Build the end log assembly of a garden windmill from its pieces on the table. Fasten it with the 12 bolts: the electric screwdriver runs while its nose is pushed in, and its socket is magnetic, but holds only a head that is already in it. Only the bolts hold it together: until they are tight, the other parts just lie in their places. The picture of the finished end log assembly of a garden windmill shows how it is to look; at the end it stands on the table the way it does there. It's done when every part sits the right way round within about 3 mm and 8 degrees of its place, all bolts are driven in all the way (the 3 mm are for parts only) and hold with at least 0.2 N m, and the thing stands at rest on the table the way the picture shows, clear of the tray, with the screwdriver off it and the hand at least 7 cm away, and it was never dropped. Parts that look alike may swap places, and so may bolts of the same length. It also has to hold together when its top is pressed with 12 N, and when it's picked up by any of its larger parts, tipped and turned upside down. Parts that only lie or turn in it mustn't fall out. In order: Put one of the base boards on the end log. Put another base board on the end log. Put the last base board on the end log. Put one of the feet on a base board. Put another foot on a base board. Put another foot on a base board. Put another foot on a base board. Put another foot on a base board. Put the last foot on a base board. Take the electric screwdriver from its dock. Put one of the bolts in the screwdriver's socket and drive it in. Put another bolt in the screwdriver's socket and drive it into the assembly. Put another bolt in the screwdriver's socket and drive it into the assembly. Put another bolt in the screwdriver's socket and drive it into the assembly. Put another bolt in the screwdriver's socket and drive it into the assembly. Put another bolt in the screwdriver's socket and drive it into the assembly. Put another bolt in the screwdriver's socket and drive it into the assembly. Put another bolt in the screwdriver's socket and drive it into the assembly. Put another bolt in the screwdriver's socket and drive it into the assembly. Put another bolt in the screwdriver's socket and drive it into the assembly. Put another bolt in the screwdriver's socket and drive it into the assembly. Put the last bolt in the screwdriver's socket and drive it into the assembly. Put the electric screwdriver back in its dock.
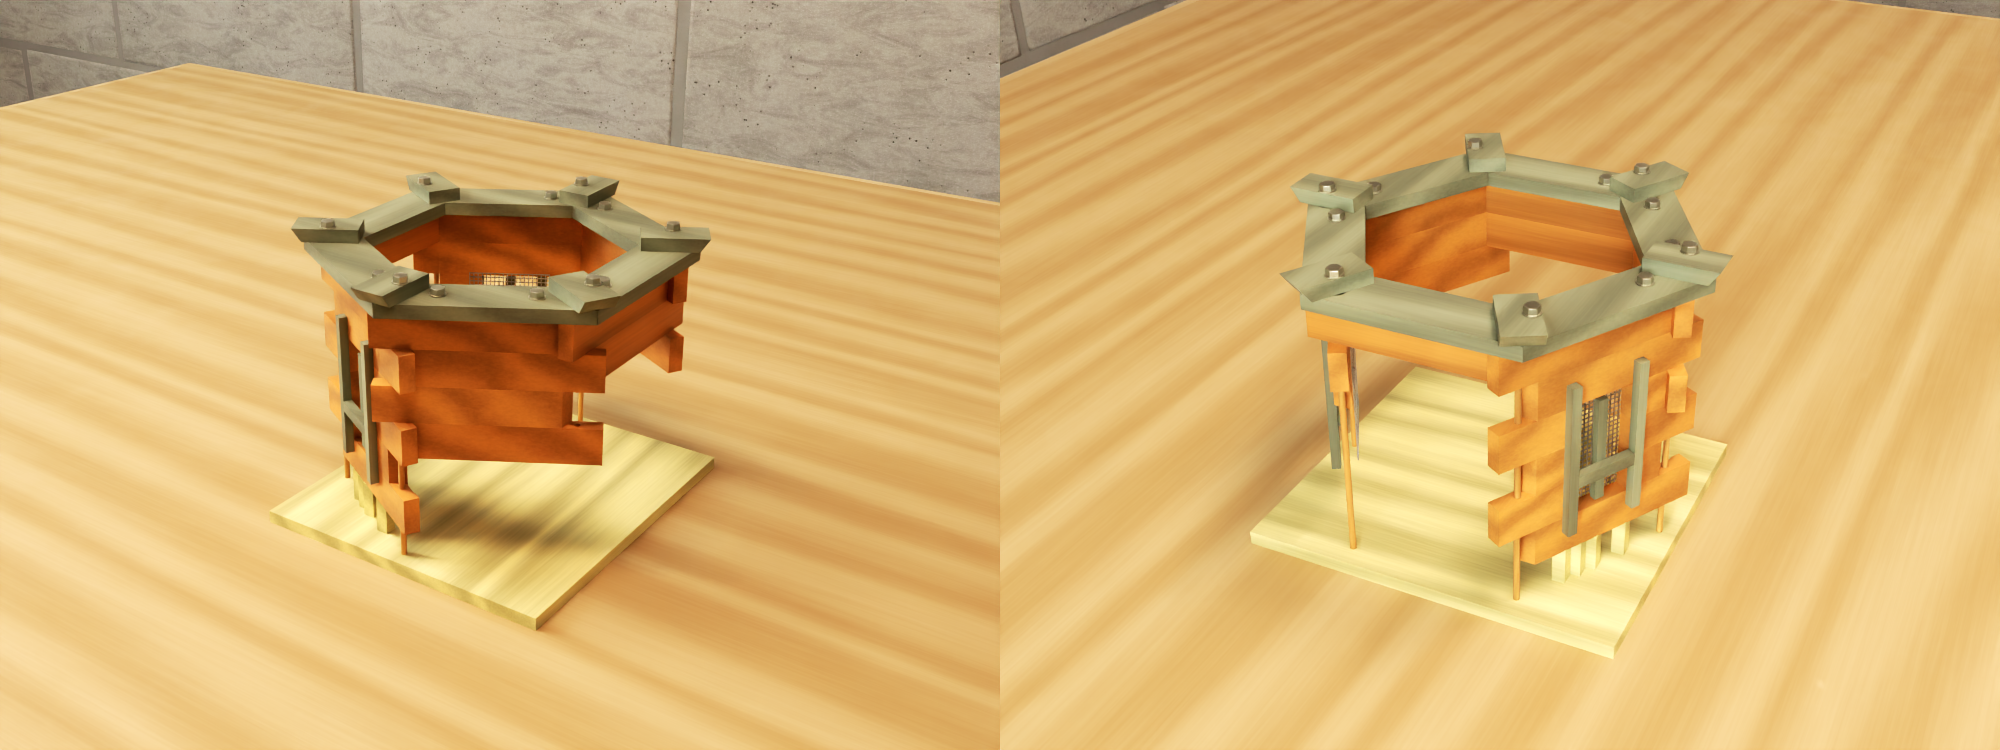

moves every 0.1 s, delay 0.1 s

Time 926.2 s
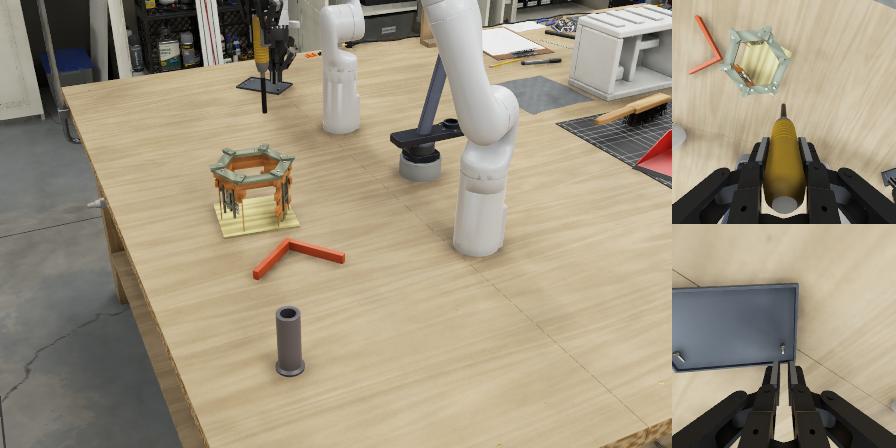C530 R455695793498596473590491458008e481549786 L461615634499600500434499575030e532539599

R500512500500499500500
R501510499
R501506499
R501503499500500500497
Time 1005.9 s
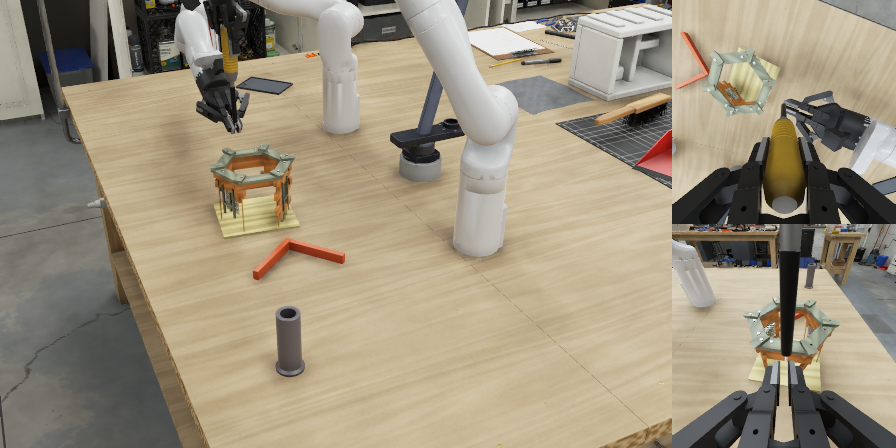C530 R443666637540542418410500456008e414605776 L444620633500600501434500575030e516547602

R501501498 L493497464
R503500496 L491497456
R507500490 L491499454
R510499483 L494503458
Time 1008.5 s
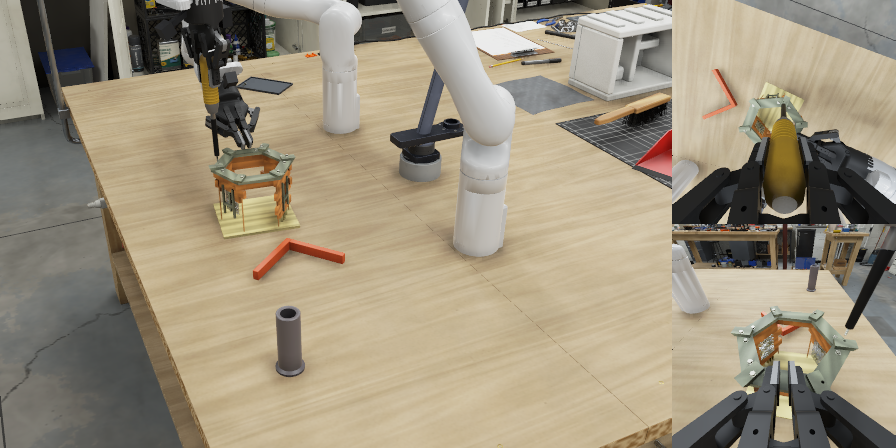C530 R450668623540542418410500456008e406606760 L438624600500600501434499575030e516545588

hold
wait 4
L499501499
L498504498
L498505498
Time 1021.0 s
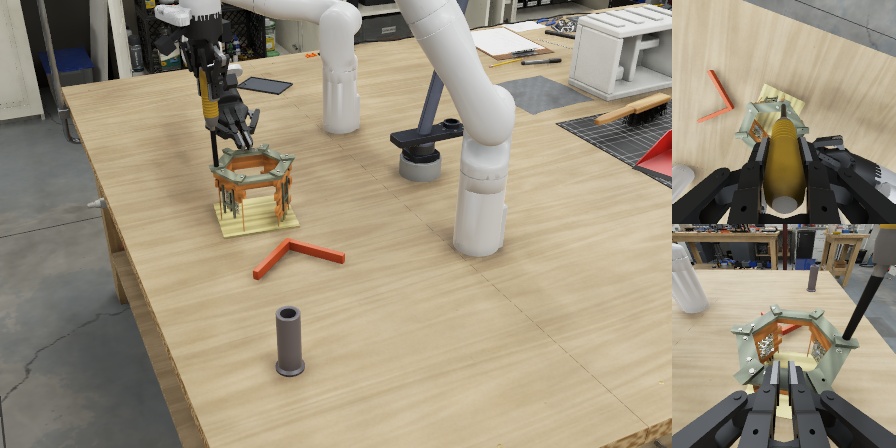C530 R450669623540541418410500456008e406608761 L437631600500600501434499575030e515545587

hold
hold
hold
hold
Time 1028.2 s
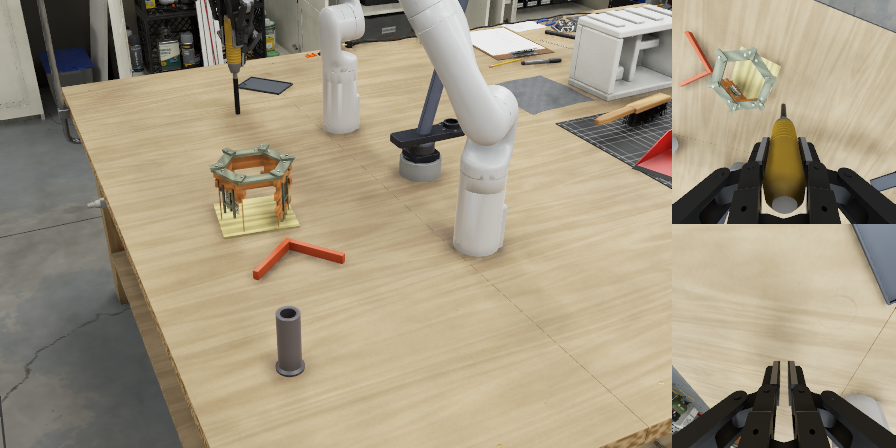C530 R432673769495593464591520537008e479540769 L446615634499600501434499575030e518546601

R495513538504527496500
R496514537504527496500
R497515536503528497500
R499518536502527498500
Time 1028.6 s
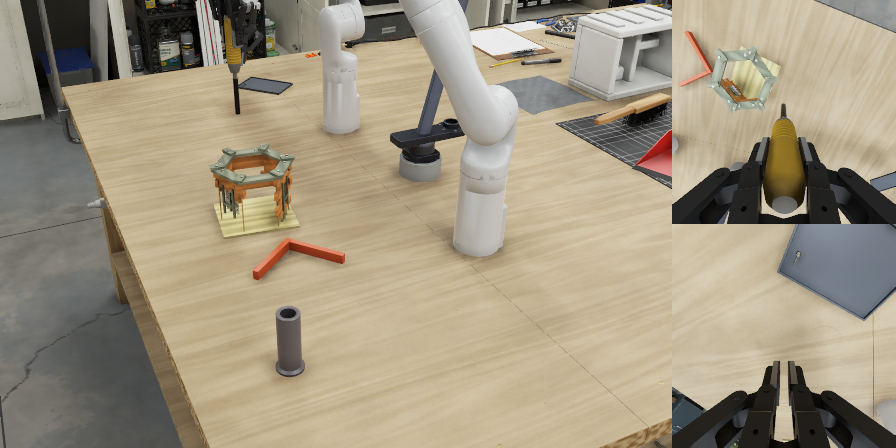C530 R430678785488595472599512499008e477542772 L446615634499600501434499575030e518546601

R499521536502523499500
R499523532502518499500
R499526524501511499500
R499525516501505500500
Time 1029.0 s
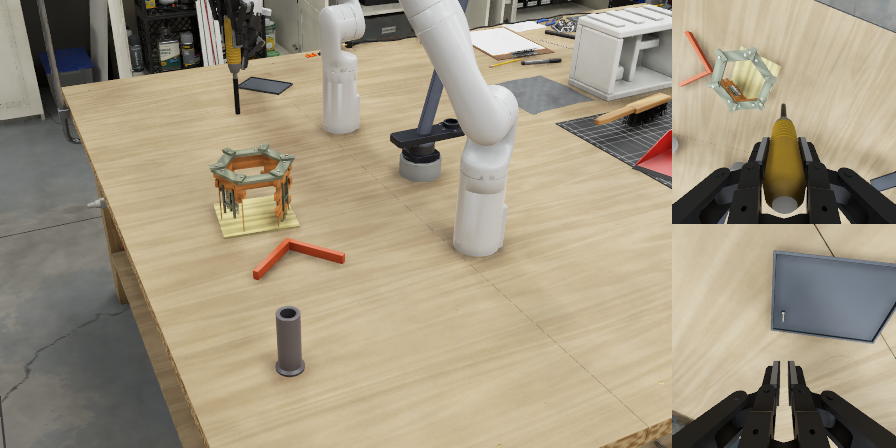C530 R429686800482596479594510466008e473547779 L446615634499600501434499575030e518546601

R499520507
R500512501e501507510
R500506498500500500500
hold
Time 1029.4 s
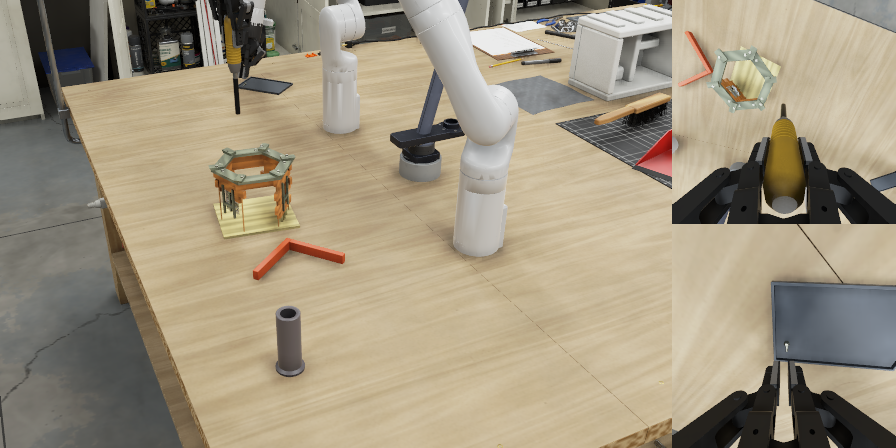C530 R429695804481596480592510462008e471552786 L446615634499600501434499575030e518546601

hold
hold
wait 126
R500502501
R500505501
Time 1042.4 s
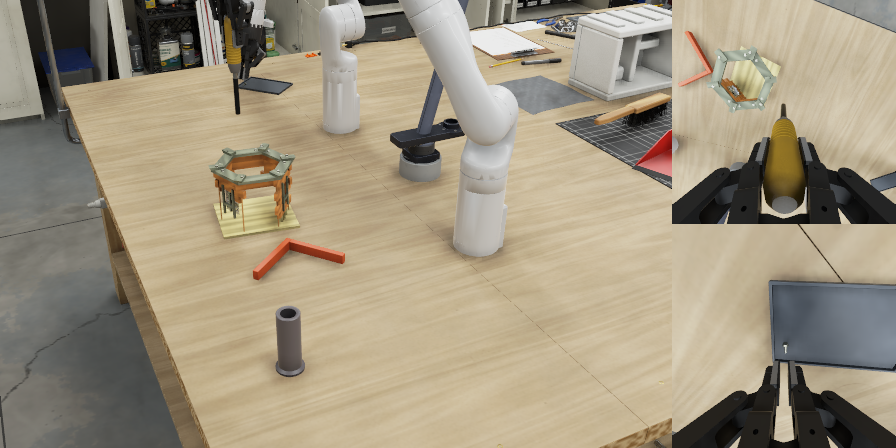C530 R429695804481596480592510462008e471553787 L446615634499600501434499575030e518546601

R501509501
R501511500500499500500
R501510500
R500507500
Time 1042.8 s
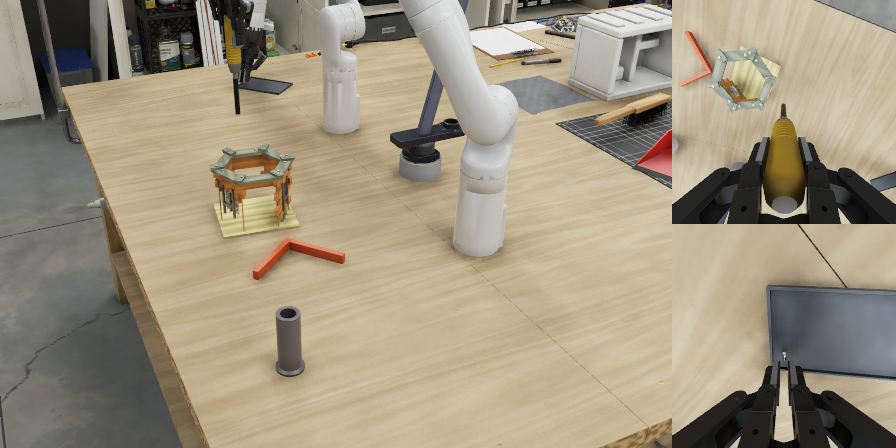C530 R429699804482596480592510462008e471555789 L446615634499600501434499575030e518546601

hold
R500502500500500500492
hold
hold
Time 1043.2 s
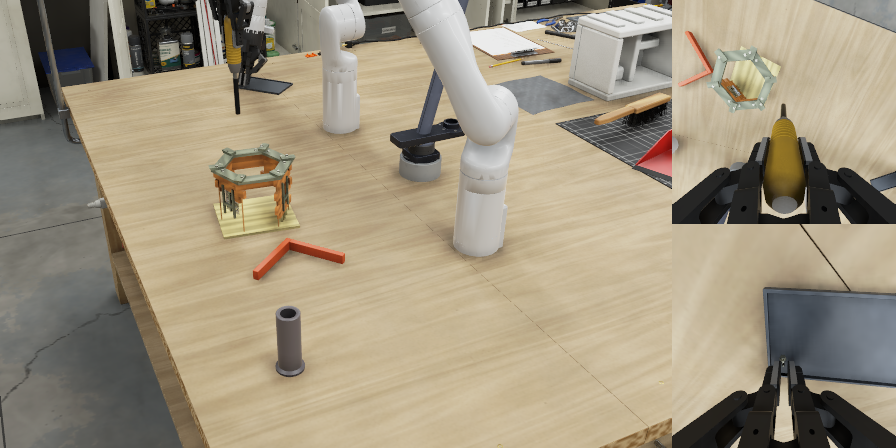C530 R430700804482596480592510463007e470556790 L446615634499600501434499575030e518546601

R500501500
hold
hold
hold
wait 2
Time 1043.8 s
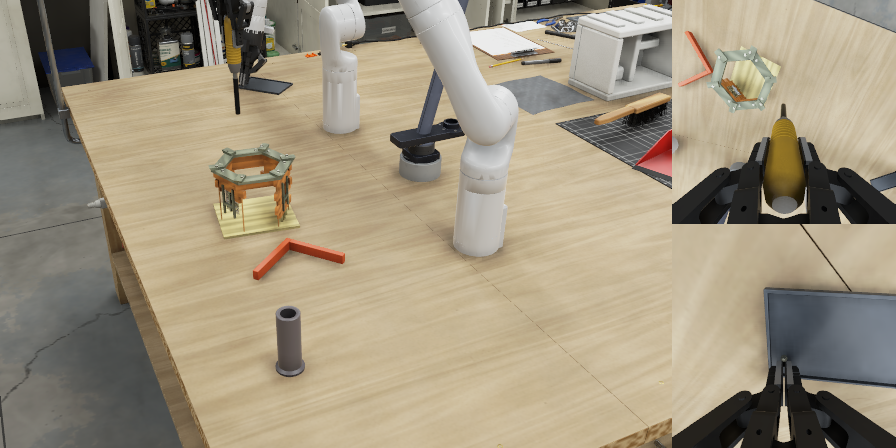C530 R430700804482596480592510463001e470556790 L446615634499600501434499575030e518546601

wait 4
R500496500
R501490500
R503478497500497500500
R507470493500492500500
R511466487499485501500
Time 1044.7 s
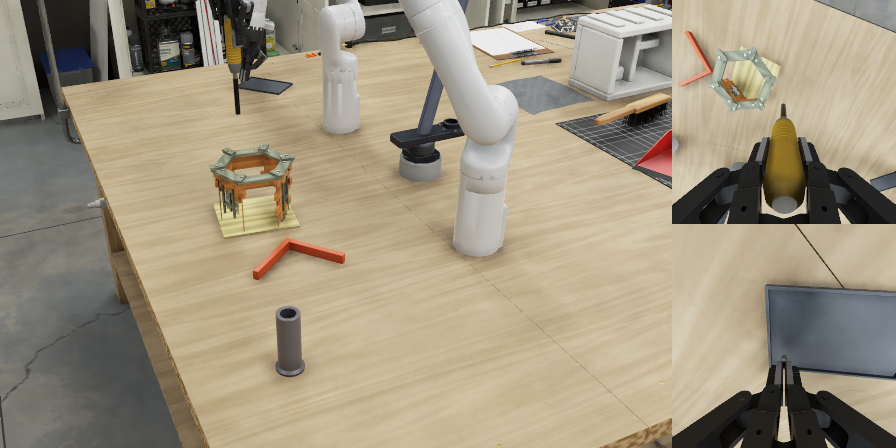C530 R430696803482596479593510464001e472553787 L446615634499600501434499575030e518546601

R515468481498479501500
R517471476498475502500
R518473473498473503500
R519476470497473503500
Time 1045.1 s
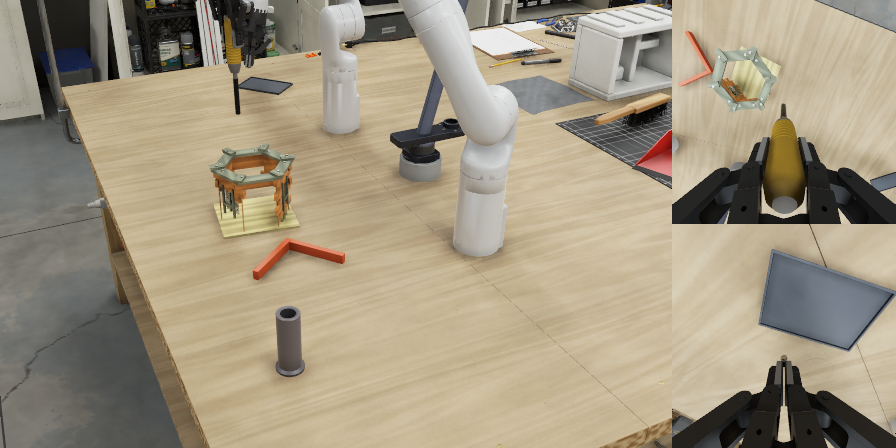C530 R436682796486596474599512491001e479545778 L446615634499600501434499575030e518546602

R518477469496473503500
R518479468495473504500
R517480469495473505500
R516482468495474505500e515493490
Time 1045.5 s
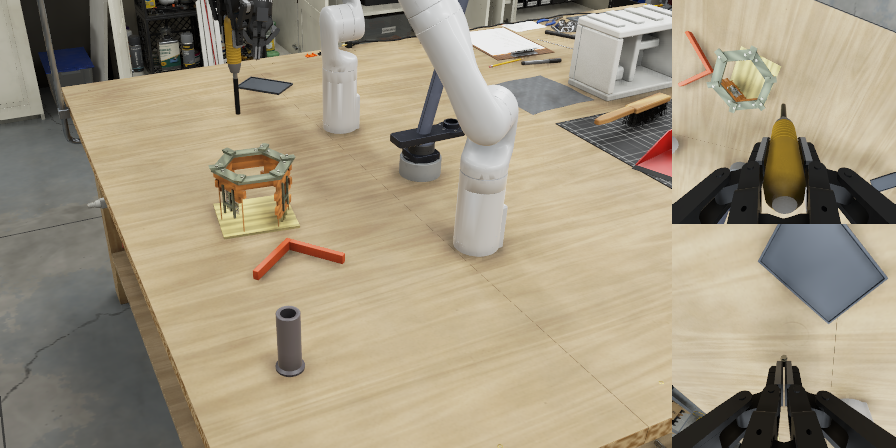C530 R444672783493594466594517530001e485540771 L446615634499600501434499575030e518546602

R514483466494474505500
R513484465494474506500
R511485464493474507500
R510487462493474508500
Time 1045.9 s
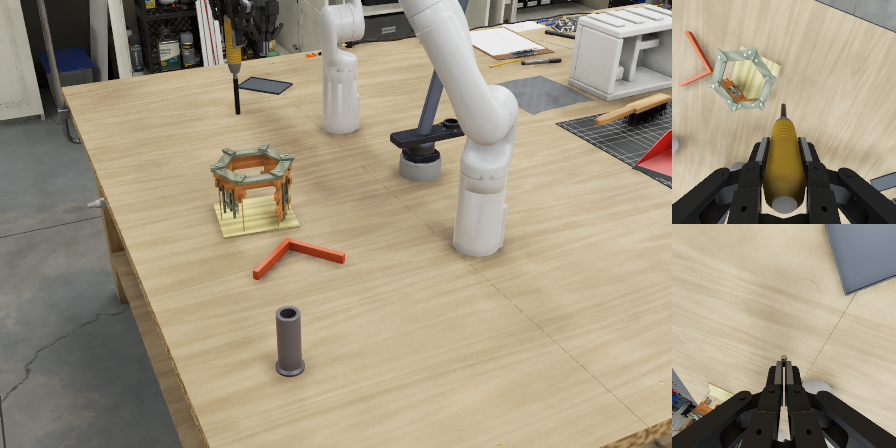C530 R450665769501591458574528561001e491536766 L446615634499600501434499575030e518546601

R510488461492475508500
R509489461492475508500
R507491461492476509500
R506493460491476509500
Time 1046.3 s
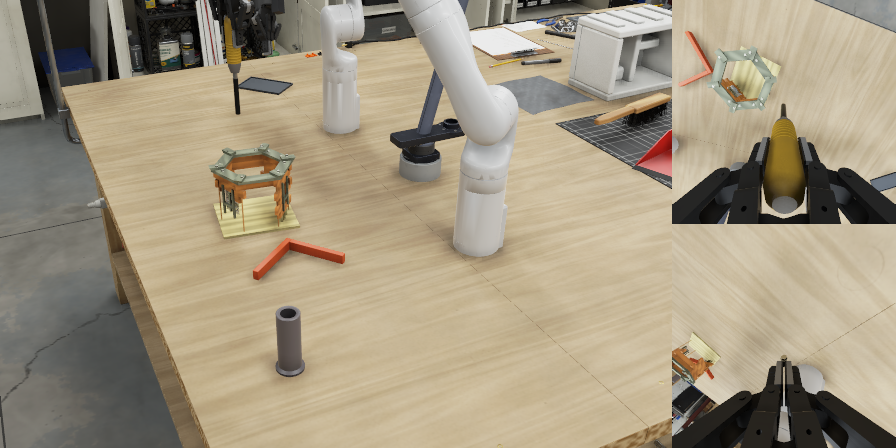C530 R454660753507587451542542580001e493534761 L446615634499600501434499575030e518546601

R506494460490476510500e502500502
R505495460490476511500
R503496459490477511500
R501497458489478511500
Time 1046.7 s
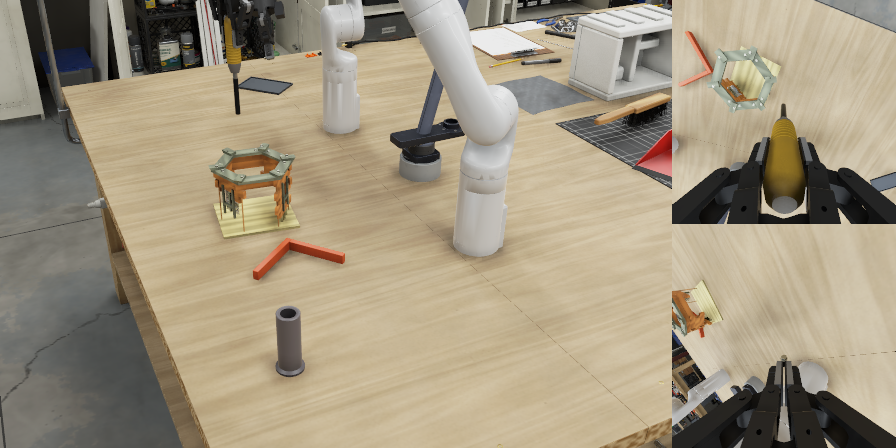C530 R456657738514582445510554583001e494534760 L446615634499600501434499575030e518546601

R500498458489478512500
R499499458488479512500e490508518
R498500459488479513500
R497502459487480513500
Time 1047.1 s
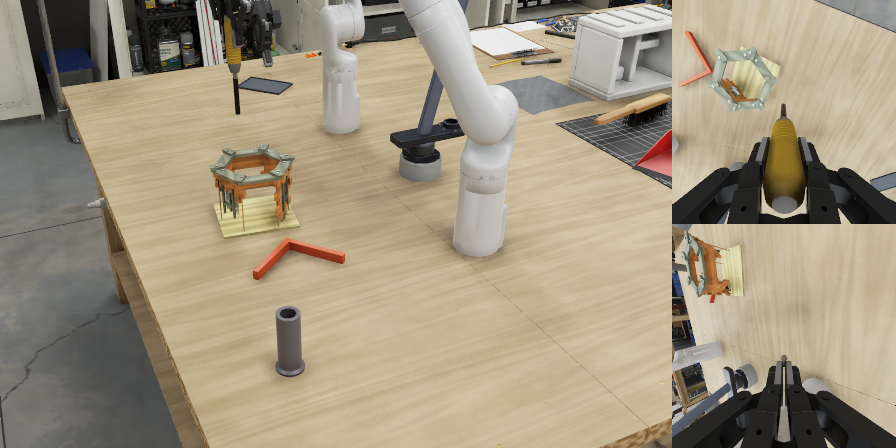C530 R456656718521575438469565569001e490536764 L446615634499600501434499575030e518546601

R496503459487480514500
R494505460487481514500
R492506461487481515500
R490506461486482515500
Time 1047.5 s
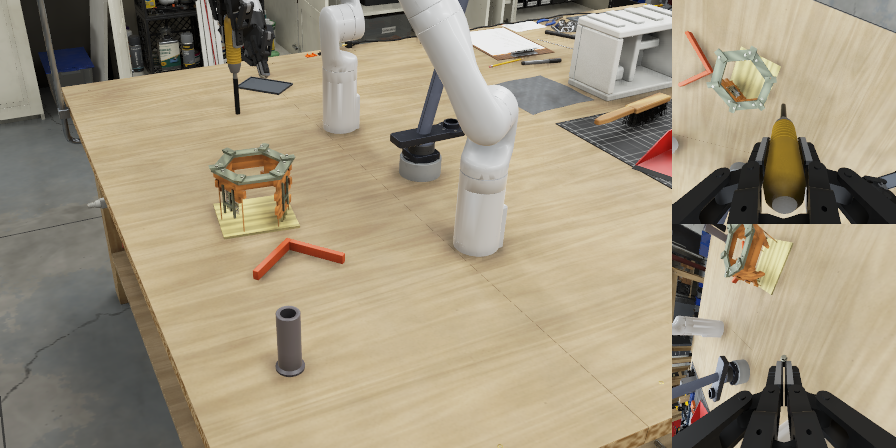C530 R455658701527568432438566542001e479543775 L446615634499600501434499575030e518546601

R489506461485483515500
R488506462485483516500
R487507462485484517500
R487508461485484517500
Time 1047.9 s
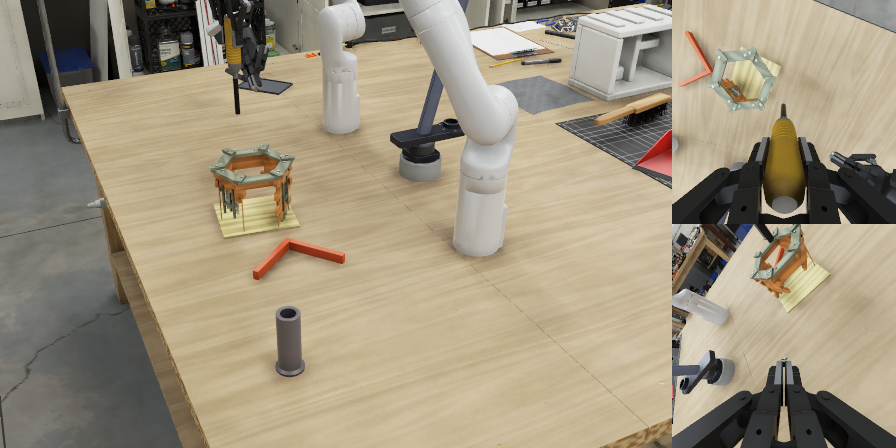C530 R451660686532561427419558513001e460557785 L446615634499600501434499575030e518546601

R487509460484485516500
R489509460484485517500
R490509461484486517500
R490508461485488516500
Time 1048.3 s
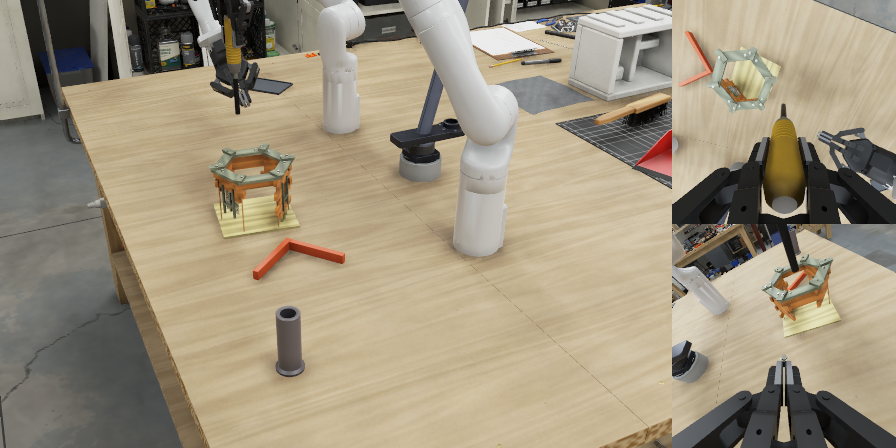C530 R445664667537551422408532477001e439576788 L446615634499600501434499575030e518546601

R489508460485489515500
R491506460488491513500
R494503461492495509500
R500497465496498505500
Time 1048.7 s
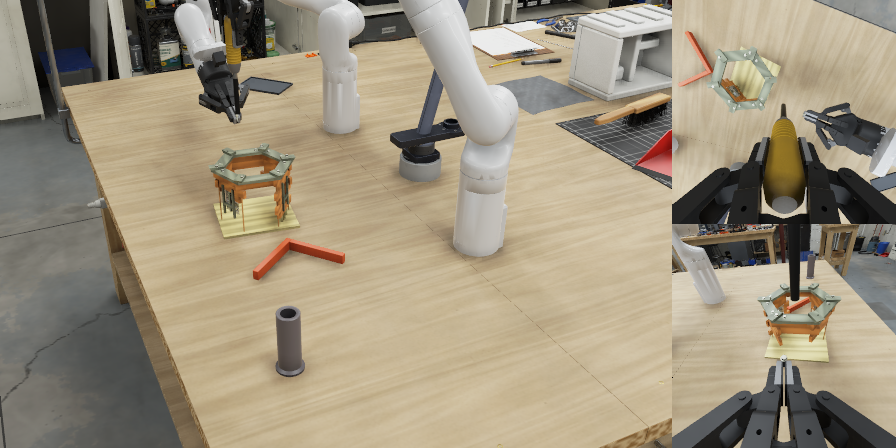C530 R441667650540543419410505457001e422595783 L446615634499600501434499575030e518546601

R505493471
R505493480
R505494488
R502497494
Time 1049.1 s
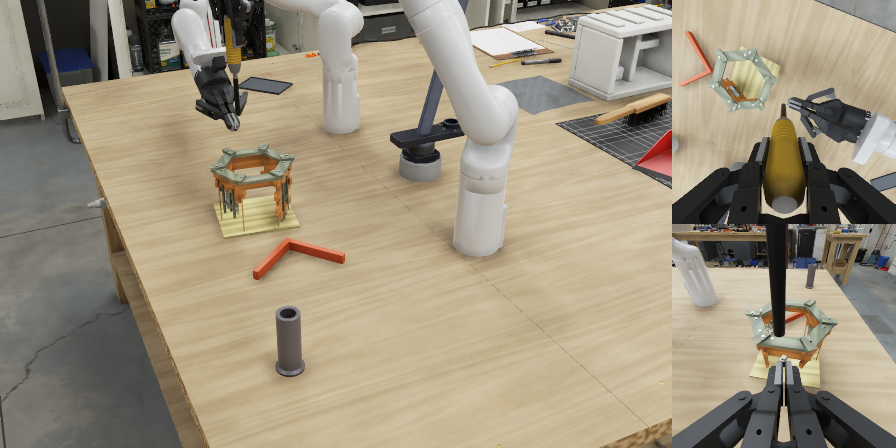C530 R443665638541542419411499455001e416596773 L446615634499600501434499575030e518546602

R501499498
hold
hold
hold
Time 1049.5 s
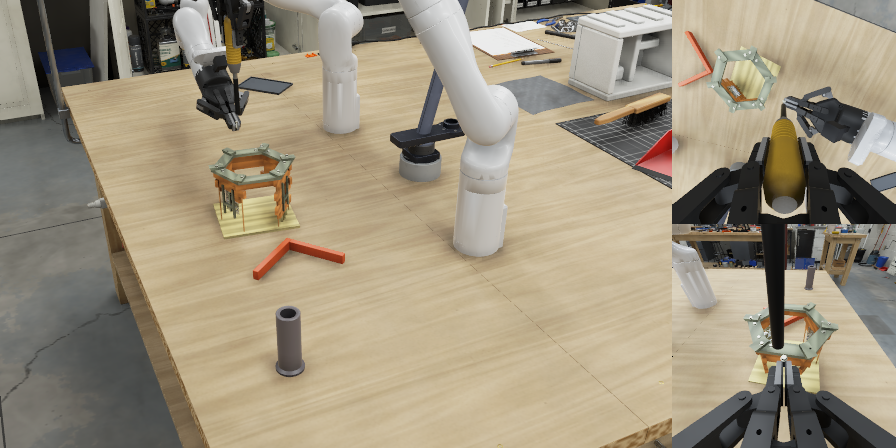C530 R443664636540542418410499456001e415596772 L446615634499600501434499575030e518546601

hold
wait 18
L498501499500505500500
L496504498500512500500
L496506498500517500500
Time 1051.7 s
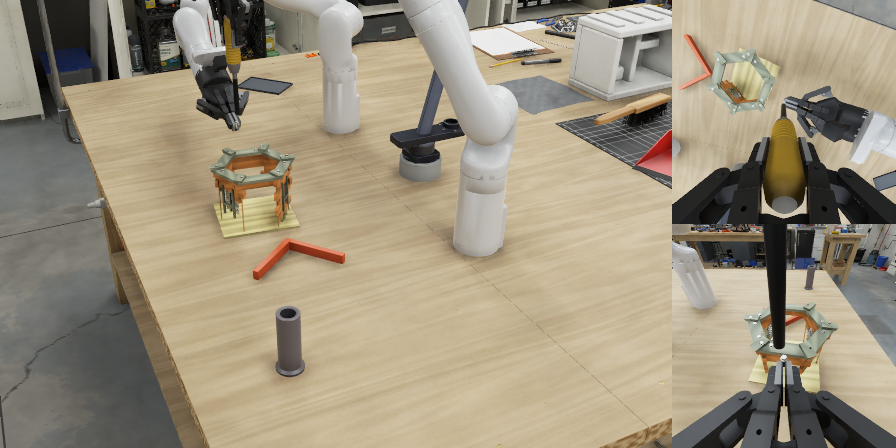C530 R443664636540542418410499456001e415596772 L446616634499600501438499578030e518546601

L498506499500519500500
L499504501500519500500
L499504500500518500500
L500503500500514500500
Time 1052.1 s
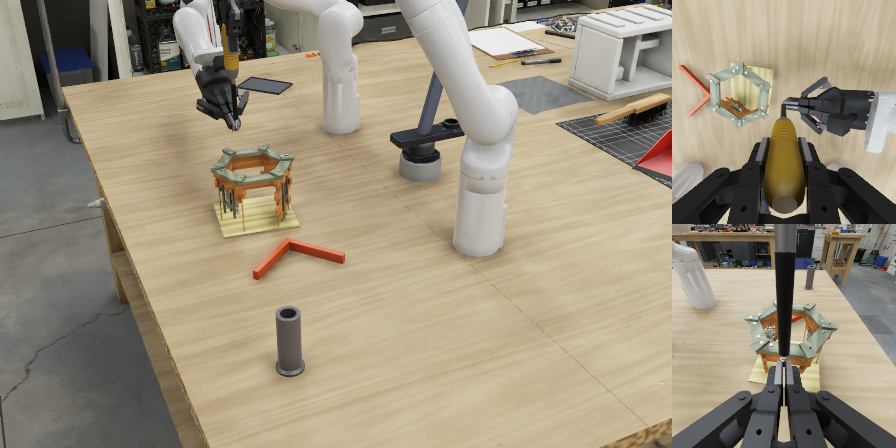C530 R443664636540542418410499456001e415596772 L445618634500600501461499592030e516547600

hold
hold
L500498500
hold
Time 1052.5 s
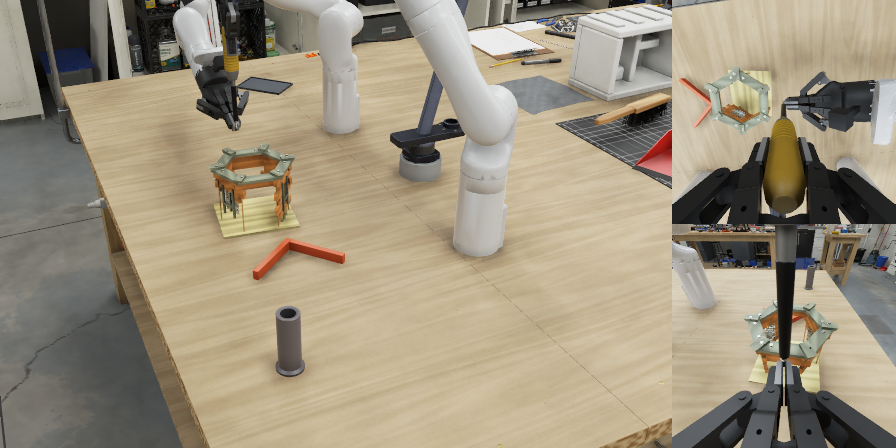C530 R443664636540542418410499456001e415596772 L445619633500600501470499595030e516547600

hold
hold
hold
hold
hold
hold
hold
hold
hold
hold
hold
L500499501
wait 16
L500501500
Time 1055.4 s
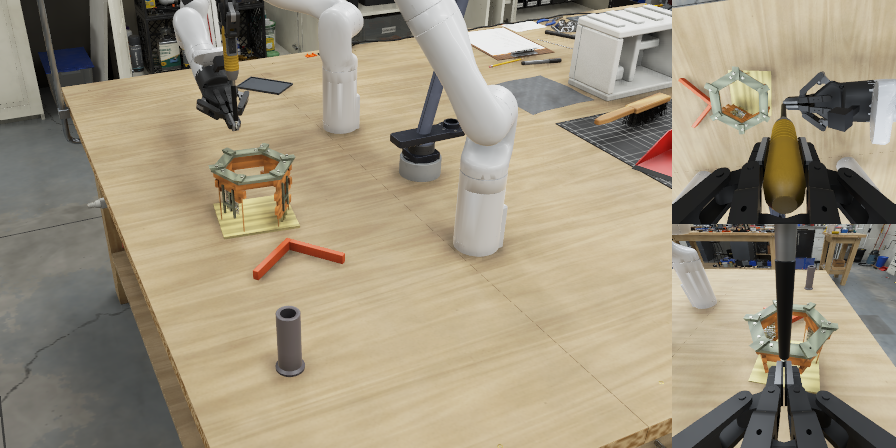C530 R443664636540542418410499456001e415596772 L445619634500600501470499595030e516547600

L500504500
L500504500
L500502500
hold
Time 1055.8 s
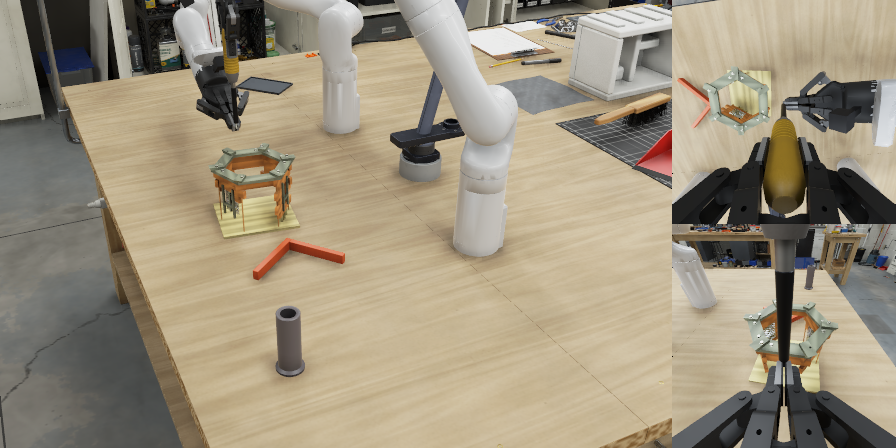C530 R443664637540542418410499456001e415596772 L445620634500600501470499595030e516547600

hold
hold
hold
L500501501
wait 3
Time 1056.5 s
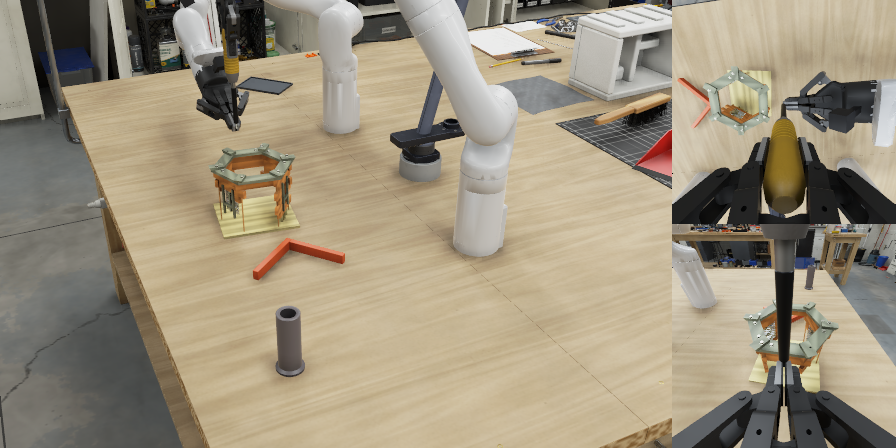C530 R443664637540542418410500456001e415596772 L445620634500600500470500595030e516547600

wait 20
R500499500500500500514
R500499500500500500503
hold
R500501500
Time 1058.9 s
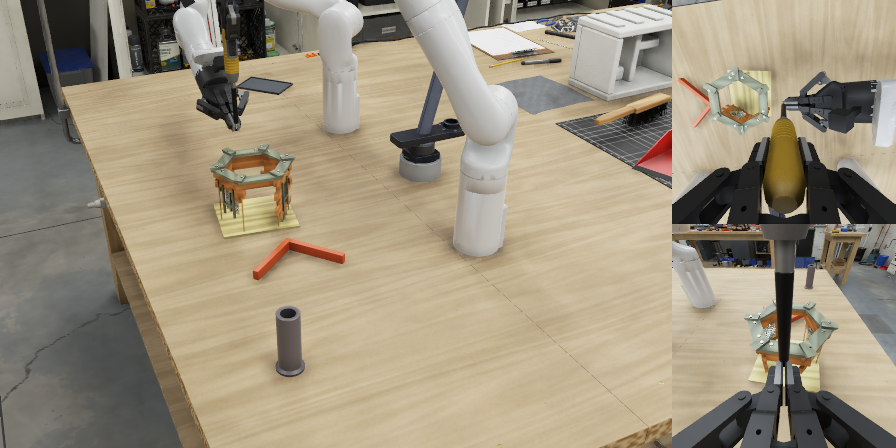C530 R443664636540542419410499456009e415595772 L445621634500600500470500595030e516547600

R500504500 L500499500
R500507501 L499498495501495500500
R501507502 L497497488501490500500
R500505501 L495499478500486500500
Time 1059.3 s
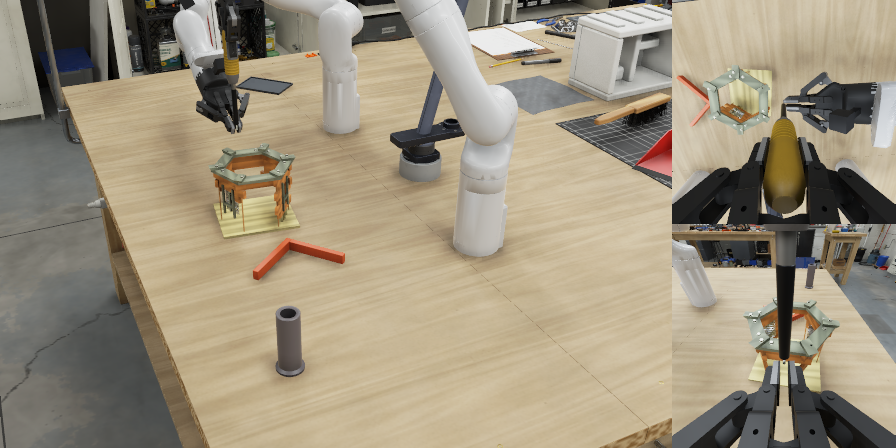C530 R443666637540542419410500456008e415597772 L445621633500600501465499594030e516547600

R500502500 L496502471500486500500
R501500497 L495504470500486500500
R504499493 L493505475500486500500
R507500486 L495506485499486500500
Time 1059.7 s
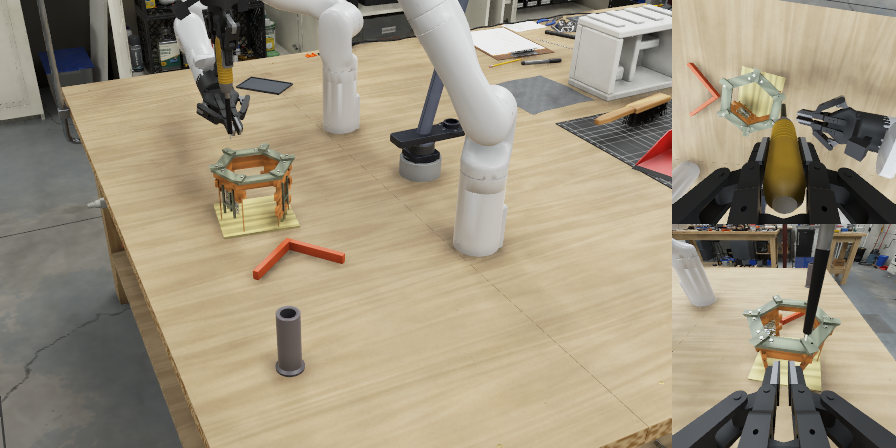C530 R443667636540542418410500456008e414598772 L443622623500600501449499586030e517545595

R510500480 L498506492499487500500
R512500477 L500503497500491500500
R512501478
R510502482
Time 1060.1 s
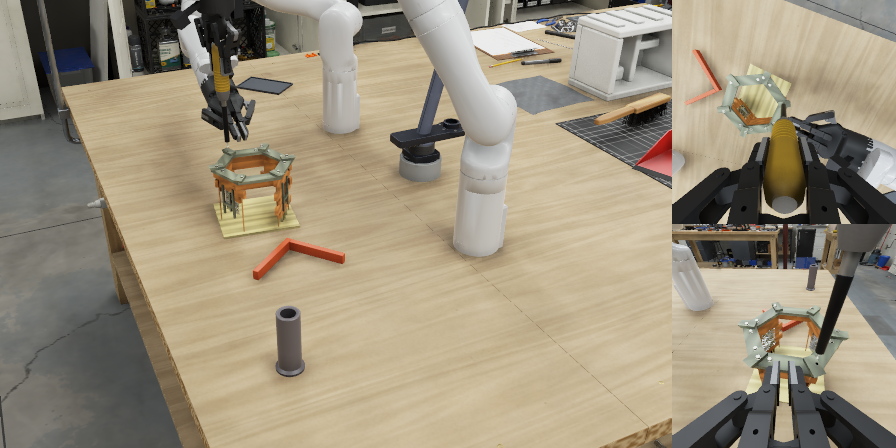C530 R448667628540542419410500455008e411599765 L441624618500600501434499575030e517545595

R507503487
R503503493
R501503498
hold
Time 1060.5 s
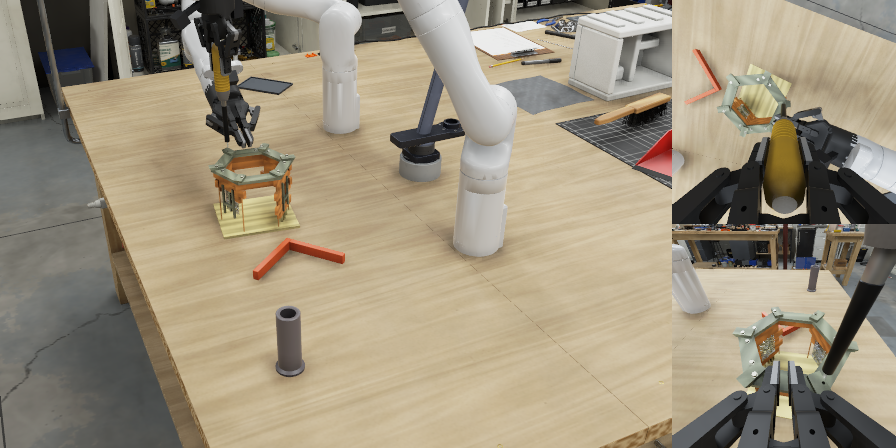C530 R450668623540542419410499456008e408600758 L441624618500600501434499575030e517545595

hold
hold
hold
hold
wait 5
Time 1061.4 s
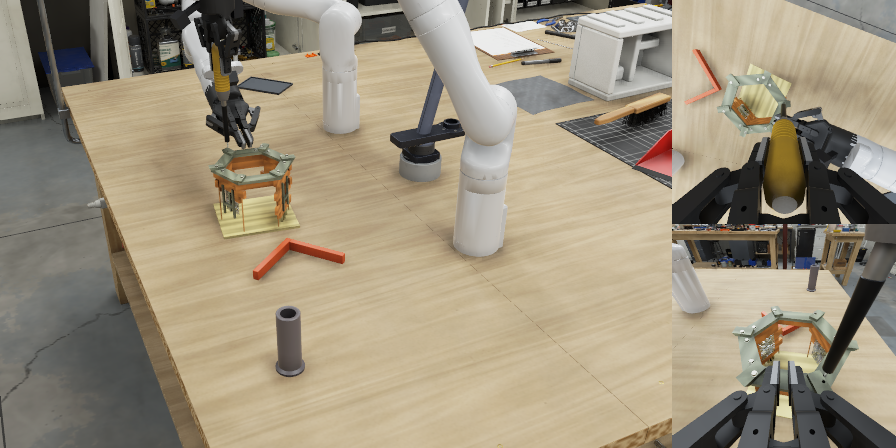C530 R450668623540542418410499456008e408601758 L441624618500600501434499575030e517545595

hold
hold
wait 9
L500499500500500501500
L499500501499500501500
